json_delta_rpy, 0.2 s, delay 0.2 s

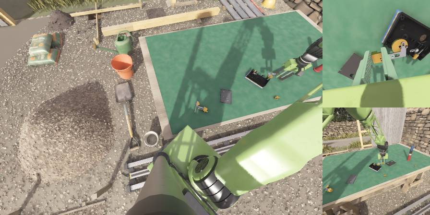R 929 0 68, 2 -2 -100, -63 78 -3, 24. Base. Camera -21 235 713, 25 26 -93, 72 -69 0

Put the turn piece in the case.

{"arm": {"position": {"x": -5.6, "y": 12.3, "z": -5.3}, "rotation": {"roll": -0.1, "pitch": 0.6, "yaw": 15.2}, "grip": 0.14}}
